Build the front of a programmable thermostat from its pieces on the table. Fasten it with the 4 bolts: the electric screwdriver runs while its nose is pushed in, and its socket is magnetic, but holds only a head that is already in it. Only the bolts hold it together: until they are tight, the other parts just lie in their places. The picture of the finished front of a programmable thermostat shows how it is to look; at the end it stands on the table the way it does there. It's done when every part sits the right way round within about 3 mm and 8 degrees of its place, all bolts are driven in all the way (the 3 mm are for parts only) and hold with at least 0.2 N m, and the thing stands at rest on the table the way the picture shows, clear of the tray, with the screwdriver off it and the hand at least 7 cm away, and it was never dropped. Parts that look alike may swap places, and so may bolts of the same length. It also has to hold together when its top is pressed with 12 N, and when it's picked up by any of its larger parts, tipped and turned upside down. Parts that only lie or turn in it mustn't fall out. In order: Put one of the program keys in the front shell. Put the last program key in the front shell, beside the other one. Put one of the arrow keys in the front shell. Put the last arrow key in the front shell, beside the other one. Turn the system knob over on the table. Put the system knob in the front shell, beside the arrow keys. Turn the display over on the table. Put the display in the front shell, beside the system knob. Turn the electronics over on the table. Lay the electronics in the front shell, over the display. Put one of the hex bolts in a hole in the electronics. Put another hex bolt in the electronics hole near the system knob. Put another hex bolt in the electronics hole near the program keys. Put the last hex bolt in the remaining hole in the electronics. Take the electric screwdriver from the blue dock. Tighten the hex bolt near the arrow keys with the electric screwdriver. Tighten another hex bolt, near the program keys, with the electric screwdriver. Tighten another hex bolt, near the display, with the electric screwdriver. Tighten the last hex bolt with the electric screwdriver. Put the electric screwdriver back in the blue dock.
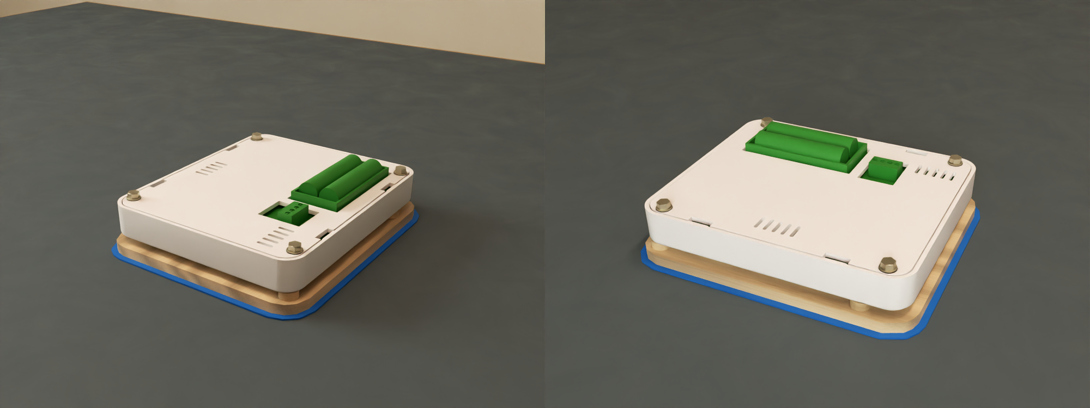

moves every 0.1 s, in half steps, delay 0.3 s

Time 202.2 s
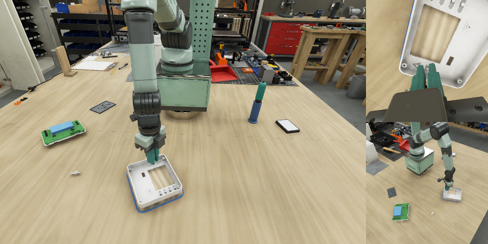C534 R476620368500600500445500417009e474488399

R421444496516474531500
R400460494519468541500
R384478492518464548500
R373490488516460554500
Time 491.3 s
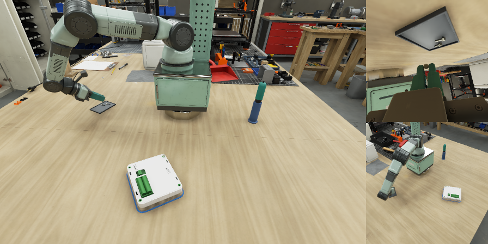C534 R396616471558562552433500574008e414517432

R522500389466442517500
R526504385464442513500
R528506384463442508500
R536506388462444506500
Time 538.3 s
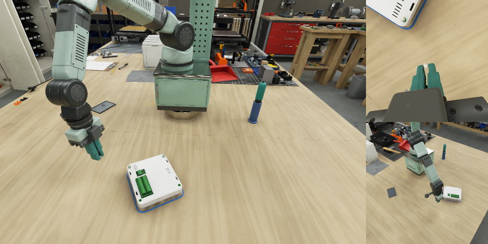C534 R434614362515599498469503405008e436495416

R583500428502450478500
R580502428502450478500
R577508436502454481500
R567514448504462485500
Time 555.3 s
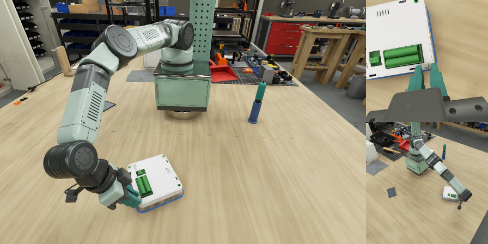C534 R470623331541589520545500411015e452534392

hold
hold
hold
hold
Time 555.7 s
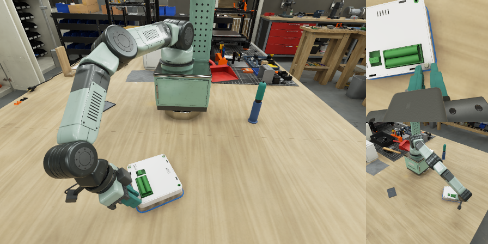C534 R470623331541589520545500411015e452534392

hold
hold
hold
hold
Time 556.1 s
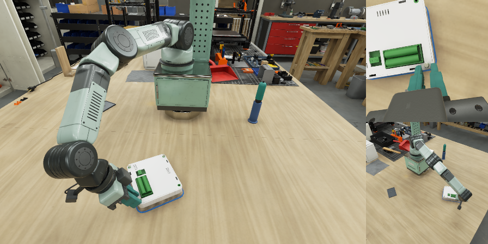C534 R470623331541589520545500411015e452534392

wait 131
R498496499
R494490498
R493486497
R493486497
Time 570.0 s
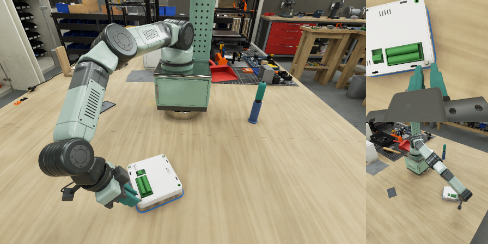C534 R468621330541589520545500411015e452534392

R430494559496550517500
R419498566497556520500
R413500571498558522500
R413500574501560521500
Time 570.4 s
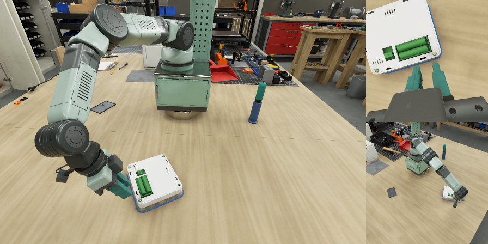C534 R462616335538592512529500404029e444520398

R414502575504560521500
R413502577505560522500
R415502578508560522500
R414500582511562522500
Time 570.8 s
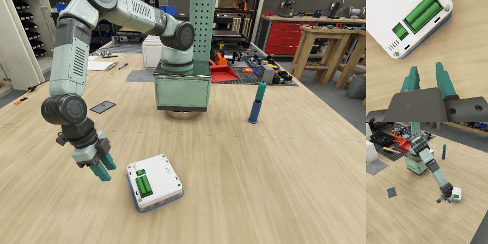C534 R444616350525597497488500401032e437503410

R423500584515562520500
R426502589516564518500
R431500593519566515500
R434498596522568515500
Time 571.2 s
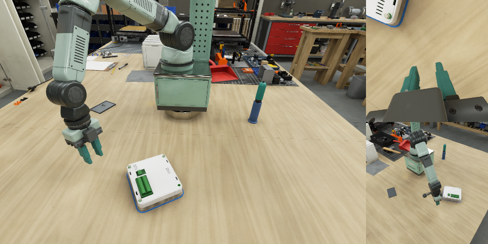C534 R426616366508600495445500416032e439493415

R438496599524568512500
R444498602525568510500
R449498605526570506500
R458498604526570503500
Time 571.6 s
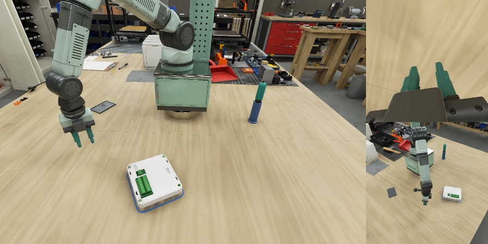C534 R413617383498600505416501446032e443489414

R463498604527570498500
R469498603527568496500
R474500602526568493500
R480500605526570490500
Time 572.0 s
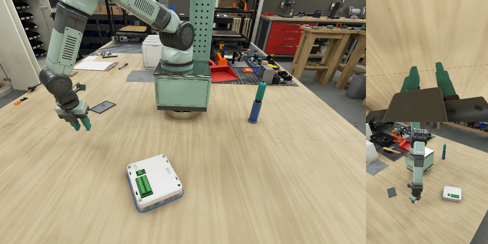C534 R400616408501596527400501501032e441492414

R486498601523570488500
R488498598520570485500
R489498597518568481500
R493498599515568478500
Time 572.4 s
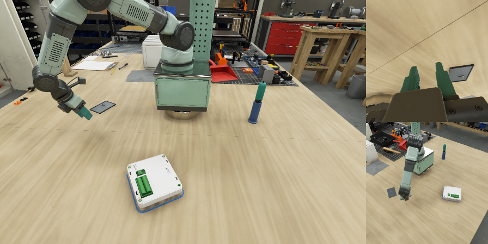C534 R395616430523589539413501550032e431499418

R495498599512570476500
R499498594510570475500
R500498590507570475500
R501502585503568477500
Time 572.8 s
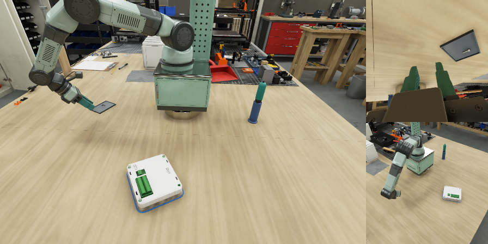C534 R392615450552579531449501586032e417509431

R500516580500564477500
R499532566498552480500
R498542542497534488500
R498542519499516494500
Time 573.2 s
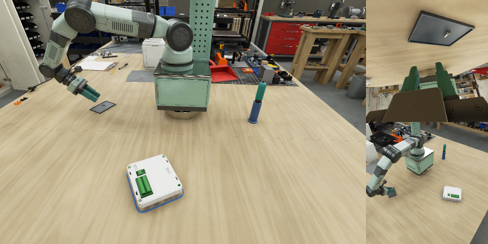C534 R392615469575567501498500600032e406520452

R498532503500506497500
hold
hold
R498500499
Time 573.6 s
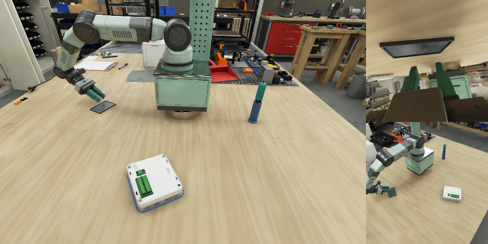C534 R392622479578559479525500597032e402533468

hold
hold
hold
hold
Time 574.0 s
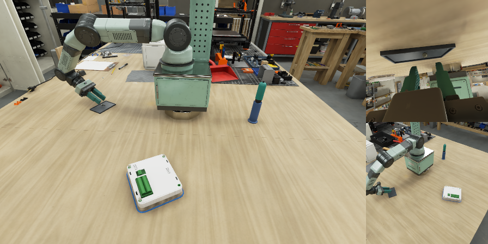C534 R391624479578558479526500597032e401535469

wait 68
R502504501500498500495
R502512501500494500500
R502518501499492502500
R502518501499494502495
R502516501
R500512500500498500495
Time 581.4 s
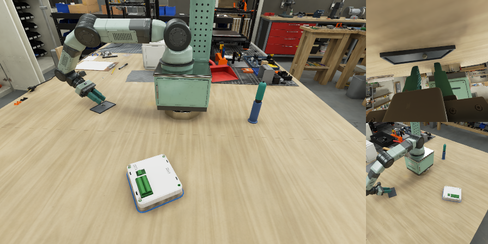C534 R391625479579558480524500597027e401536469

R499508502
R500506500501500498496
R500502500
R500500500
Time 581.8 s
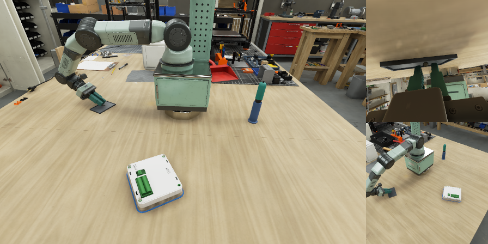C534 R392628479579559482521501598017e401539469

hold
R500500500500500500496
hold
R500500500500500500497
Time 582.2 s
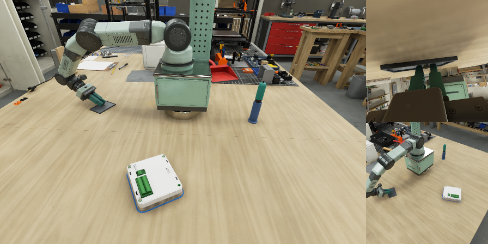C534 R392629479579558482521501598013e401540469

hold
R500496500
R500484500e500486490
R500476500
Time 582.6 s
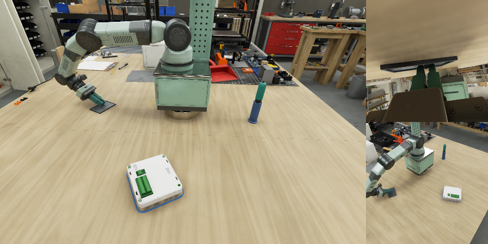C534 R392629479579558482521501598008e401540469

R501476498
R500480500
hold
hold
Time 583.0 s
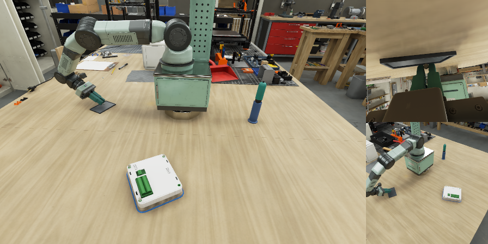C534 R392626479579558483521501598008e402537467

hold
hold
hold
hold
hold
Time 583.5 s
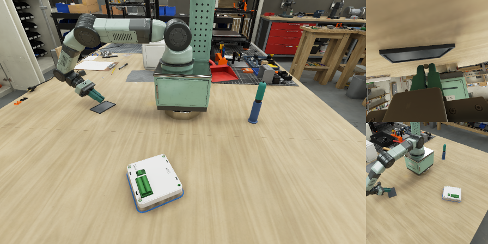C534 R392624479579558483521501598008e402535467

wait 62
R501488498
R501470496500500503500
R508456483501498506500
R522448463503494510500
R535456443503492515500
R544472425502490520500
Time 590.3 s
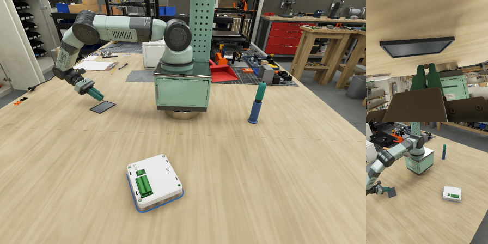C534 R392620478579559483521501598008e402532466

R552488416503488522500
R554498410504488524500
R556502411503488525500
R556504414503488525500
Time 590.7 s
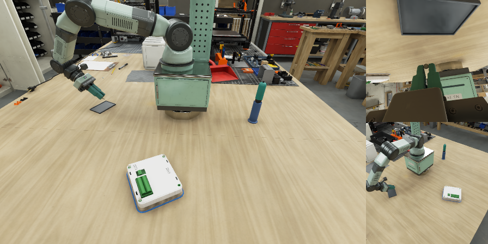C534 R400612466572569488515501599008e407513454

R558504411502486527500
R560504412502488527500e569448433
R559502414500488526500
R559500414499486527500
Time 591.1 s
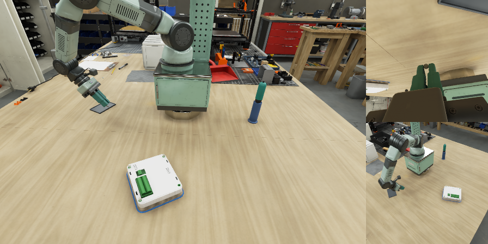C534 R412613447558581496506501600008e418498438

R560500415499486527500
R565500416498486529500
R565500419498486529500
R565500422498488529500
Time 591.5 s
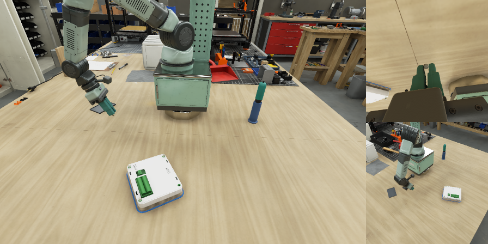C534 R424614429541591501496501600008e433488426

R568502421495486529500
R571504424495486529500
R574502423494488526500
R575502422494488526500
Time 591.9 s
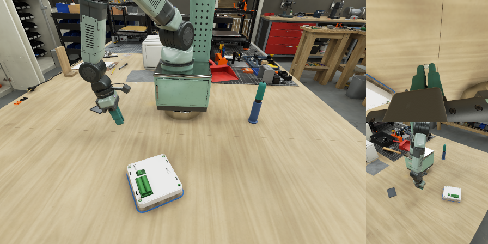C534 R438614412521598503486500599008e450480417

R574502423494488523500
R577500420494488523500
R574496421493490522500
R573496418493490522500
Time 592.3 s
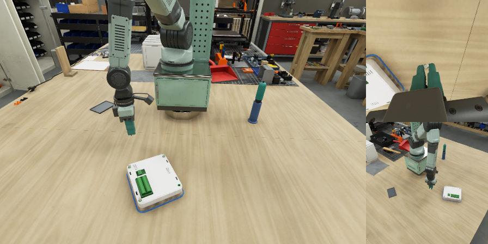C534 R454615396501600500477500597008e468477409

R574498421494488521500
R578500424494488521500
R578502424492490519500
R580502423492490519500
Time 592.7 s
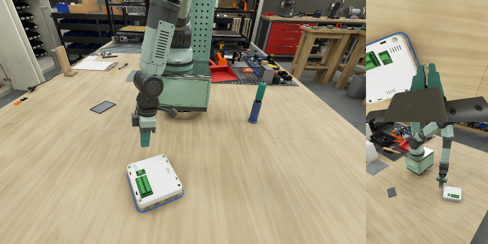C534 R470614379485599495469500595008e497480403

R576500425492490519500
R574502426489490520500
R569506433491490518500
R564510439493490515500
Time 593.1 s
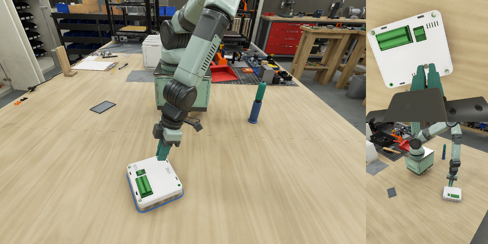C534 R486614363472595489462500592008e530490404

R549518452494494511500
R525528472495496506500
R506526489498498503500
R501514498
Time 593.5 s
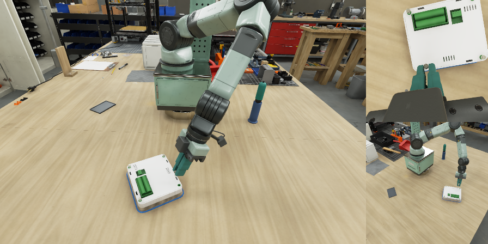C534 R500616349462590481456500590008e552506411

hold
R500500500
hold
hold
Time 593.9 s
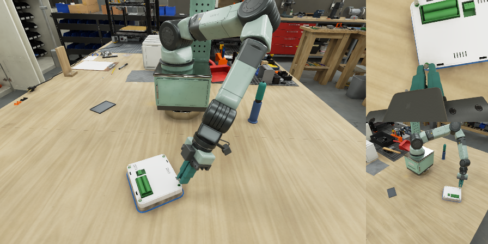C534 R502620347460589480455500589008e556513411

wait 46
R498502499
R497506498
R497506498
R498506499
R500504500
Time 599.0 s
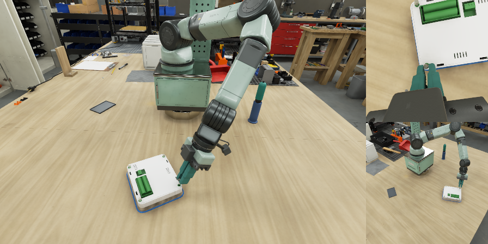C534 R502620346460589480455500589008e556513411

R500504500
R502504501
R502504501
R502506501
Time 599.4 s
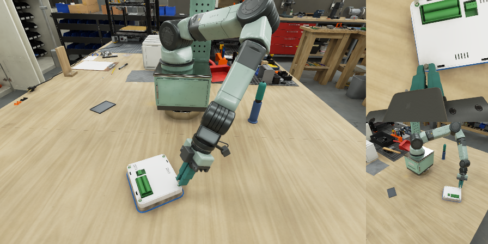C534 R501621346460589480455500589008e555514410

hold
R500500500
hold
hold
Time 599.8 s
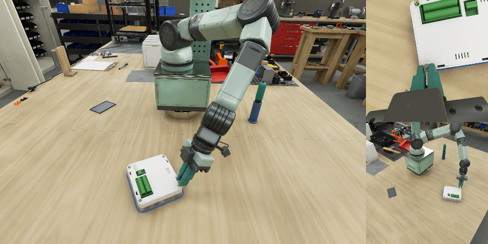C534 R501622346460589479455500589008e555514410

hold
hold
hold
hold
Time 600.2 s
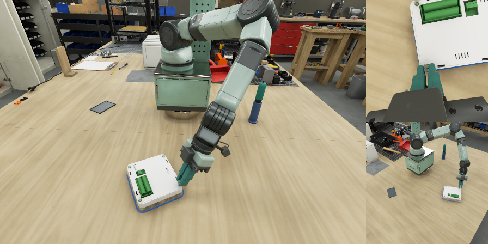C534 R501622346460589480455500589008e555514410

hold
hold
hold
hold
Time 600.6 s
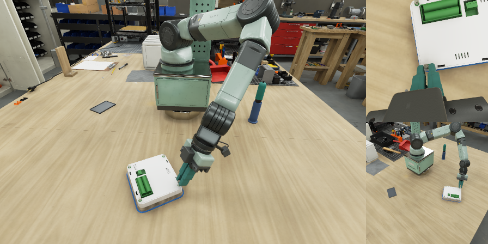C534 R501622346460589480455500589008e555514410

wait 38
R497502500
R498502499
R500502500
hold
R502502501
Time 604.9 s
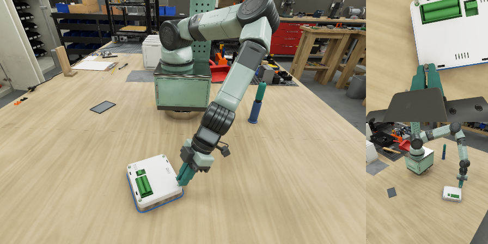C534 R501622346460589480455500589008e555514410

R503504502
hold
R500502503
R499502502
hold
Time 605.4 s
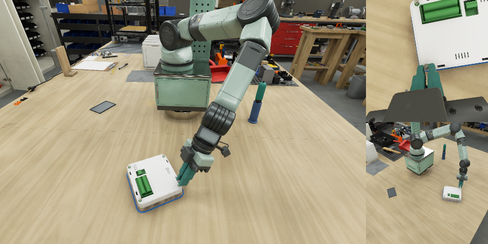C534 R502622346460589479455500589008e556514410

R497502498
hold
R498502499
hold
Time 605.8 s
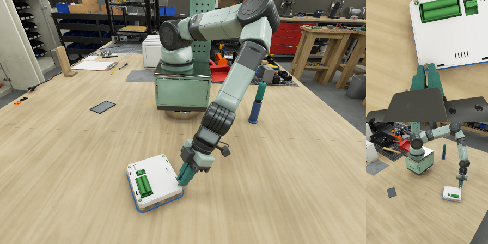C534 R502622346460589480455500589008e555514410

hold
hold
hold
Re485484490
